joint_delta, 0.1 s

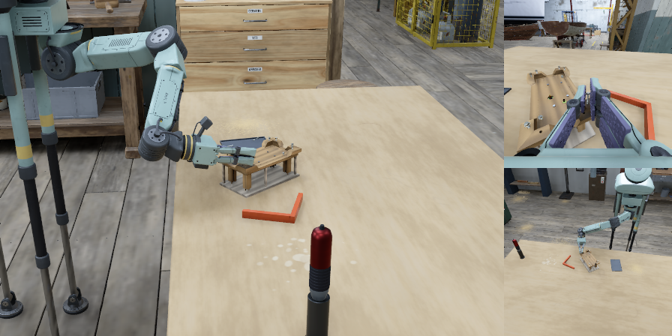R joints 20 104 120 87 141 101 -124, 765 -421 115, 95 20 -23, 21 -98 0, 6. Torso joints 610. Base. Camera 705 -1945 760, 4 91 -41, 100 -5 0

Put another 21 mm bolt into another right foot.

R501498501500500500499499
